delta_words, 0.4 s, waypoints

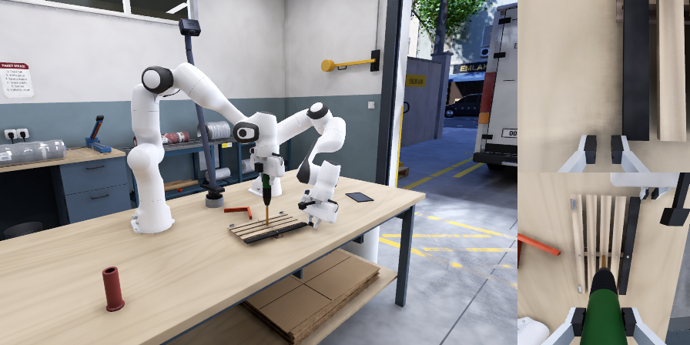R 27 331 1222, 0 100 0, 55 0 -83, 37. L 220 530 1214, -33 92 -21, -54 0 84, 15. Camera 1316, -1 23 97, 100 3 0

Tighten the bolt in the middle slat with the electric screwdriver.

R left 1 down 6 away 1 tipaway 0 close 37
